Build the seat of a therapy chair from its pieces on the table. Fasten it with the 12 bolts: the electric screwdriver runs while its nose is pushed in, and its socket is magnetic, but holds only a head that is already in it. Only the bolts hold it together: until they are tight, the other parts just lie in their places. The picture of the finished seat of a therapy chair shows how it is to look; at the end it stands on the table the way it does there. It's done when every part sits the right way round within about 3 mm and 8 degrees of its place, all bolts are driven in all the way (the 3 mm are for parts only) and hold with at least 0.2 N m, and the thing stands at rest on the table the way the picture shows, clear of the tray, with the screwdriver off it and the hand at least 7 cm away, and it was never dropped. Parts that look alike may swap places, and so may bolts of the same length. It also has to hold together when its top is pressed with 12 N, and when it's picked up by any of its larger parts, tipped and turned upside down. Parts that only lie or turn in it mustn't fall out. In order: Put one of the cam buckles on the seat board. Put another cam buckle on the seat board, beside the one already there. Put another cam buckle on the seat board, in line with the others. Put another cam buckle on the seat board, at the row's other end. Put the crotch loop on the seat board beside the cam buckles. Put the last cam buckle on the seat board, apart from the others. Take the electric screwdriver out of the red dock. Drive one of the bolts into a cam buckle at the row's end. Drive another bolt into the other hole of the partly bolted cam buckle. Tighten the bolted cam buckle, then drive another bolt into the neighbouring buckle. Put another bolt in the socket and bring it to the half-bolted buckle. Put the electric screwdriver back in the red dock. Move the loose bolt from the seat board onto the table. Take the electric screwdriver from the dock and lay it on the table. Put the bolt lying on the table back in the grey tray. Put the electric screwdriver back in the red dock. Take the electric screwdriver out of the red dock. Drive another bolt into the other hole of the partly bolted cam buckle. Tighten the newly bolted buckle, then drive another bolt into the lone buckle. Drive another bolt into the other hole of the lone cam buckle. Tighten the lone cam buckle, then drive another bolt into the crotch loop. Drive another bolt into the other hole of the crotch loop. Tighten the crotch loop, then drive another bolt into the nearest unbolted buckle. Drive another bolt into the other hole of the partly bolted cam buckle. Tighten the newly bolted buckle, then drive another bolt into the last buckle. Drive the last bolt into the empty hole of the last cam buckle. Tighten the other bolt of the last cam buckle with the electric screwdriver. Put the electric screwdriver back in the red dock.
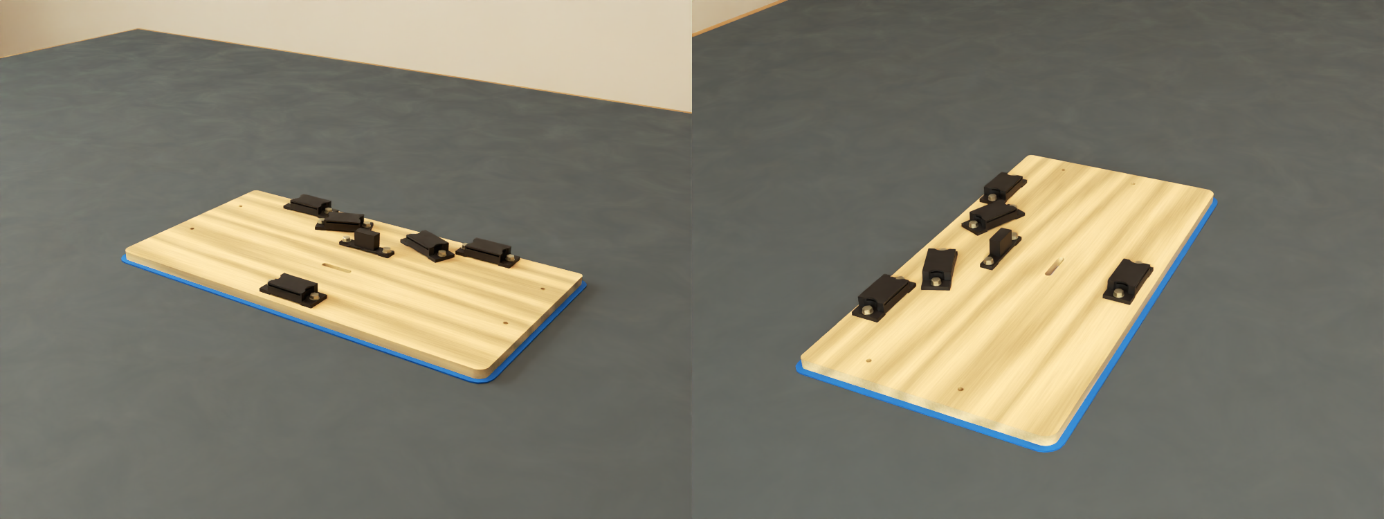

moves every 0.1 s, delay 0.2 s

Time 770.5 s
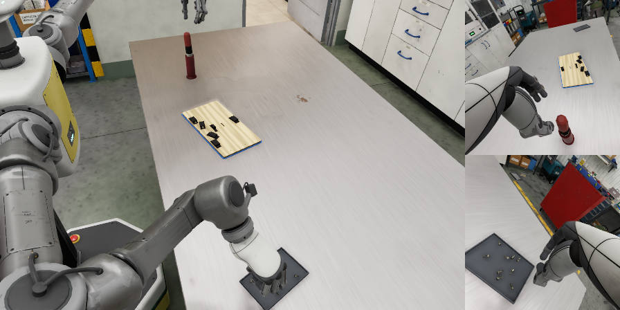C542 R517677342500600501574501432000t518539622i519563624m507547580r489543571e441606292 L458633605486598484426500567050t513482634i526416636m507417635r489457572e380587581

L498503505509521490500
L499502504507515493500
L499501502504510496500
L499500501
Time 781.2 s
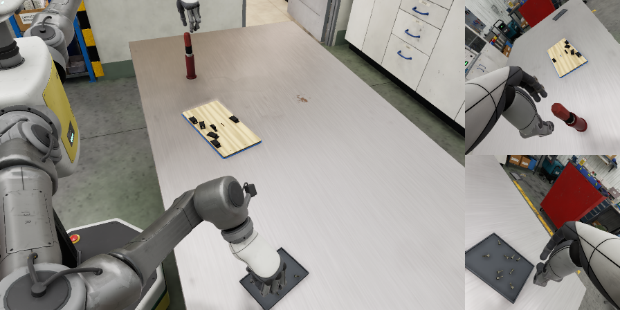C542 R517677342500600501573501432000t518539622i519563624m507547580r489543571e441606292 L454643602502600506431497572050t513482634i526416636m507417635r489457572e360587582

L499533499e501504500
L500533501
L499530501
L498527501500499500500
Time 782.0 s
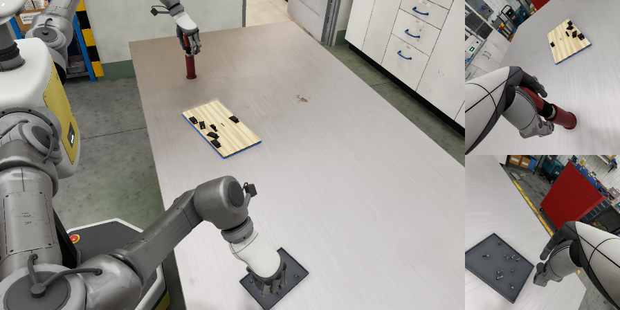C542 R517677342500600501573501432000t518539622i519563624m507547580r489543571e441607292 L453667602503600507426497567050t513482634i526416636m507417635r489457572e360591583

L499502499
hold
hold
hold
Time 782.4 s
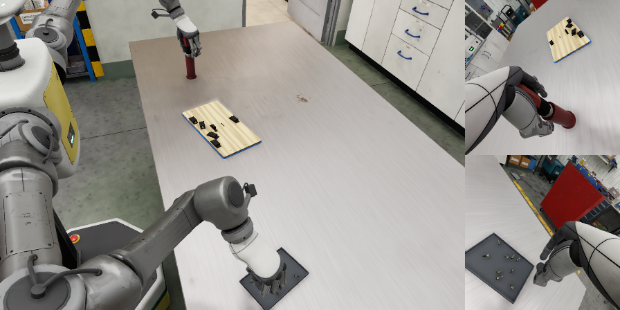C542 R517677342500600501573501432000t518539622i519563624m507547580r489543571e441607292 L453669602503600507426497567050t513482634i526416636m507417635r489457572e360592583

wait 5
Lt501496500i500504500m500503500
Lt501495500i500506500m500505500
Lt501495500i500506500
Lt501496500i500506500m500505500
Lt501496500i500506500m500505500
Li500506500m500505500
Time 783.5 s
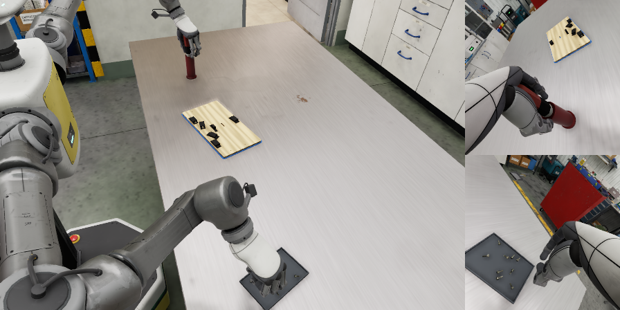C542 R517677342500600501573501432000t518539622i519563624m507547580r489543571e441607292 L453669602503600507426497567038t514477634i526423636m507422635r489457572e360592583

Lt501497500i500506500m500505500
Lt501497500i500506500m500505500
Lt501496500i500506499m500505500
Li500506499m500505500
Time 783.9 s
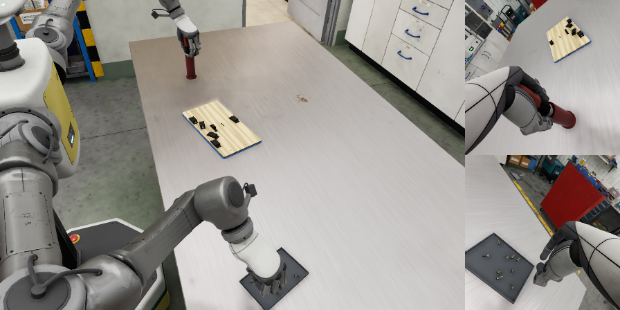C542 R517677342500600501573501432000t518539622i519563624m507547580r489543571e441607292 L453669602503600507426497567028t515473634i526430636m507428635r489457572e360592583

Lt500501500i499502500m500501500
Lt501490498i499505499m500505498r500500499
Lt502478493i498510496m500510495r500500497
Lt503469489i497515494m499515493
Lt503470489r500500497
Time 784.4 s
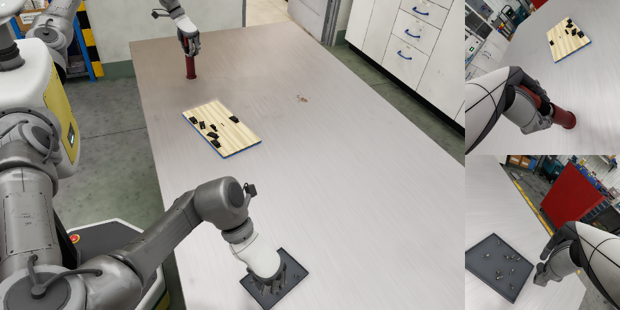C542 R517677342500600501573501432000t518539622i519563624m507547580r489543571e441607292 L453669602503600507426498567023t515471634i526433636m507430636r489457570e360592583

Lt503471489i497516494m499516493r500500497
Lt503471490i497518494m500510496r500500497
Lt502471490r500500497
Lt502471490r500499497
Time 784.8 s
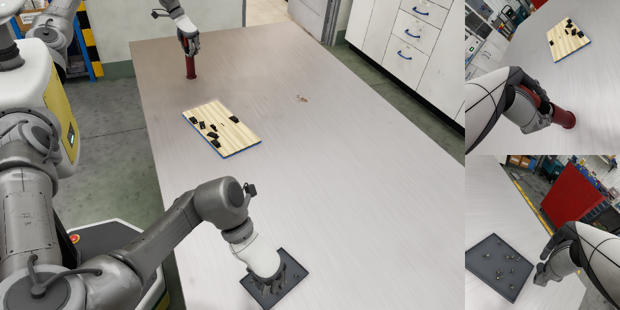C542 R517677342500600501573501432000t518539622i519563624m507547580r489543571e441607292 L453669602503600507426498567020t515470633i526433635m506434634r489456566e360592583

Lt502471490r500499497
Lt502471490r500499497
Lt502471489r500499497
Lt502471489
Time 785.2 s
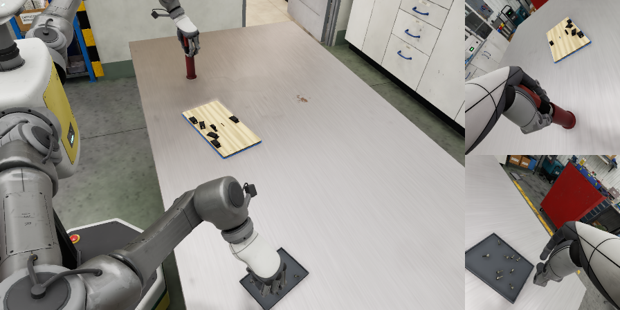C542 R517677342500600501573501432000t518539622i519563624m507547580r489543571e441607292 L453669602503600507426498567020t515470634i525433636m506434634r489455563e360592583

Lt502471490r500499499
Lt502471490r500499499
Lt502471490
Lt502471489
Lt501471489
Lt501471490
Lt501471490
Lt501471489
Lt501471489
Lt501471489
Lt501471489
Lt501471489
Lt501471489
Lt500471489
Lt500471489
Lt500471489
Lt500471489
Lt500471489
Lt500471489
Lt500471489
Lt500471489
Lt500471489
Lt500471489
Lt499471489
Lt499471489
Lt499471489
Lt499471489
Lt499471489
Lt499471489m500509496
Lt499471489
Lt499471489
Lt499472489
Lt498472489
Lt498472489
Lt498472489
Lt498472489
Lt498472489
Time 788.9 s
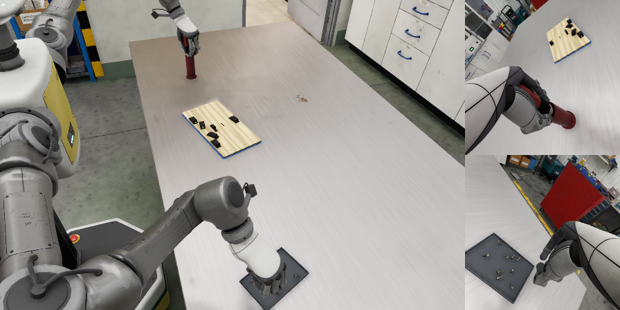C542 R517677342500600501573501432000t518539622i519563624m507547580r489543571e441607292 L453669602503600507426498567020t515470633i525433636m506434634r489454560e360592583

Lt498472490
Lt498472490
Lt498472490
Lt498471490
Lt498471490m500509497
Lt497471490
Lt497471489
Lt497471489
Lt497471489
Lt497471489
Lt497472489
Lt497472489
Lt497472489
Lt497472489
Lt497472489
Lt496472490
Lt496472490
Lt496472490i498518493
Lt496472489
Lt496472489
Lt496471490i496517494
Lt496471490
Lt496471490
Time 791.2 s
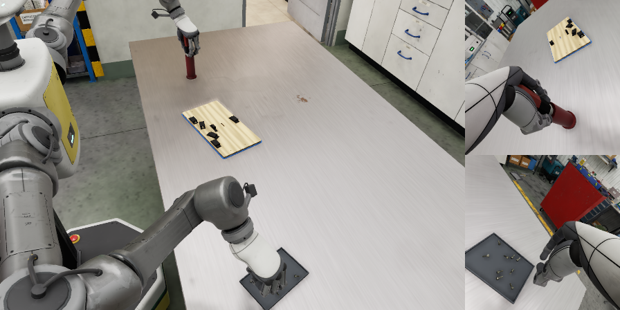C542 R517677342500600501573501432000t518539622i519563624m507547580r489543571e441607292 L453669602503600507426498567020t515470633i527434636m506434634r489454560e360592583

Lt496472489
Lt496472489
Lt496472489
Lt496472489
Lt496472490
Lt496472490i497517493
Lt496472490
Lt496472490
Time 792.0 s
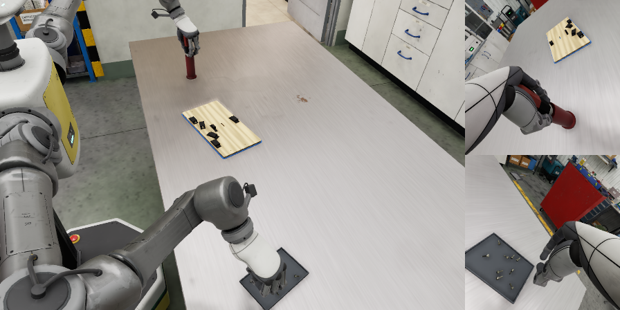C542 R517677342500600501573501432000t518539622i519563624m507547580r489543571e441607292 L453669602503600507426498567020t515470633i527433636m506434635r489454560e360592583

Lt496472490
Lt496472490
Lt496472490
Lt496472490
Lt496472490
Lt496472490
Lt496472490
Lt496472489
Lt495472489
Lt495472489
Lt495472490
L499499500t495472490
L498495500t495472490
L499490500t495472490
L499482500t495472490
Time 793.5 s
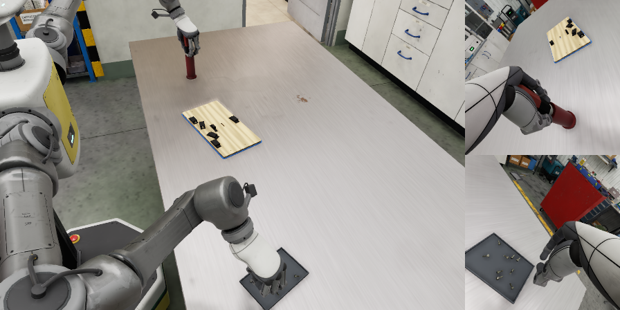C542 R517677342500600501573501432000t518539622i519563624m507547580r489543571e441607292 L453668602503600507426498567020t515470633i527433635m506434635r489454560e360592583

L499479499t495472490i496516494
L499483499t495472490
L499490499t495472490
L499495499t495472490
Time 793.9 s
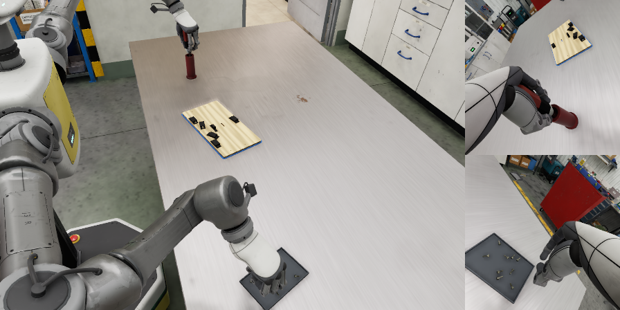C542 R517677342500600501573501432000t518539622i519563624m507547580r489543571e441607292 L453662602503600507426497567019t515470633i527434635m506434635r489454560e359590583

Lt495472490
Lt495472490
Lt495472490
Lt495472490
Lt495472490
Lt495472490
Lt495472490m501509496
Lt495472490
Lt495472490
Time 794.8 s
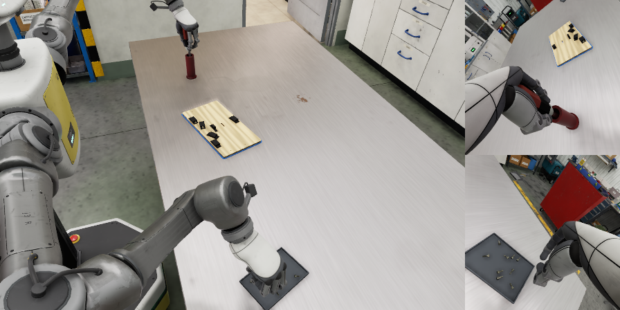C542 R517677342500600501573501432000t518539622i519563624m507547580r489543571e441607292 L453661602503600507426497567019t515470633i527434635m506434635r489454560e359590583

Lt495472490
Lt495472490m499509496
Lt495472490
Lt495472490
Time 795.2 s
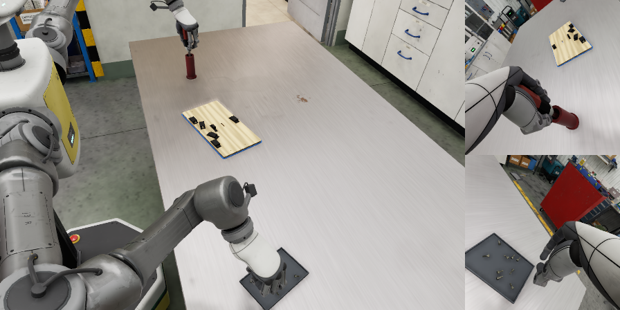C542 R517677342500600501573501432000t518539622i519563624m507547580r489543571e441607292 L453661602503600507426497567020t515470633i527434635m507434635r489454560e359590583

Lt495472490
Lt495472490
Lt495472490
Lt495472490
Lt495472490
Lt495472490
Lt495472490
Lt495472490
Lt495472490
Lt495472490
Lt495472490
Lt495472490
Lt495472490
Lt495472490
Lt495472490
Lt495472490
Lt495472490m500510496
Lt495472490
Lt495472490
Lt495472490
Lt495472490
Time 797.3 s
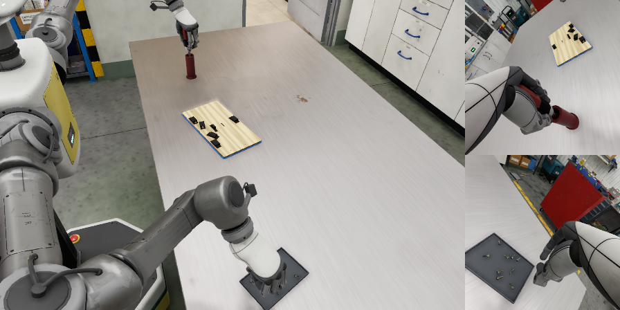C542 R517677342500600501573501432000t518539622i519563624m507547580r489543571e441607292 L453661602503600507426497567020t515470633i527434635m507434635r489454560e359590583

Lt495472490
Lt495472490
Lt495472490
Lt495472490
Lt495472490
Lt496472490
Lt496472490
Lt496472490
Lt496472490
Lt496472490
Lt496472490
Lt496472490
Lt496472490
Lt496472490
Lt496472490
Lt496472490
Lt496472490
Lt496472490
Lt496472490
Lt496472490
Lt496472490
Lt496472490
Lt496472490m499510495
Lt496472490
Lt496472490
Lt496472490
Lt496472490
Lt496472490
Lt496472490
Lt496472490
Lt496472490
Lt496472490
Lt496472490
Lt496472490
Lt496472490
Lt496472490
Lt496472490
Lt496472490
Lt496472490
Lt496472490
Lt496472490
Lt496472490
Lt496472490
Lt496472490
Lt496472490
Lt496472490
Lt496472490
Lt496472490
Lt496472490
Lt496472490
Lt496472490
Lt496472490
Lt496472490
Lt496472490
Lt496472490
Lt496472490
Lt496472490
Lt496472490
Lt496472490
Lt496472490
Lt496472490
Lt496472490
Lt496472490
Lt496472490
Lt496472490
Lt496472490
Lt496472490
Lt496472490
Lt496472490
Lt496472490
Lt496472490
Lt496472490
Lt496472490
Lt496472490
Lt496472490
Lt496472490
Lt496472490
Lt496472490
Lt496472490
Lt496472490
Lt496472490
Lt496472490
Lt496472490
Lt496472490
Lt496472490
Lt496472490
Lt496472490
Lt496472490
Lt496472490
Lt496472490
Lt496472490
Lt496472490
Lt496472490
Lt496472490
Lt496472490
Lt496472490
Lt496472490
Lt496472490
Lt496472490
Lt497472490
Lt497472490
Lt497472490
Lt497472490
Lt497472490
Lt497472490
Lt497472490
Lt497472490
Lt497472490
Lt497472490
Lt497472490
Lt497472490
Lt497472490
Lt497472490
R501499502500497500500 L499494499t497472490
R504500505500492500500 L499489499t497472490
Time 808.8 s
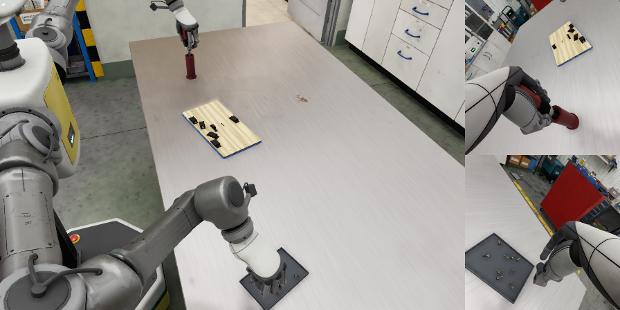C542 R517677342500600501573501432000t518539622i519563624m507547580r489543571e441607292 L453661602503600507426497567019t515470633i527434635m507434634r489454560e359590583

R509502510501486499500 L499482499t497472490
R513505514501480499500 L499475499t497472490
R515510517501476499500 L498470499t497472490
R516516518502474499500 L498467499t497472490
